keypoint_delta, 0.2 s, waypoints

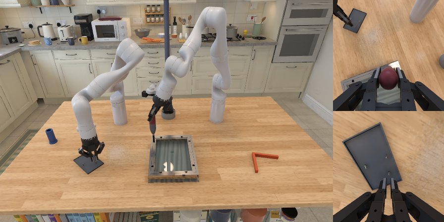R -384 743 780, -1 100 0, 89 1 45, 8. L -85 577 905, -40 90 14, 33 0 95, 34. Camera 798, -1 52 86, 100 2 0

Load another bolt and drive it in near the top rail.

R500501500496499498504499503 L502511502487499465509499528
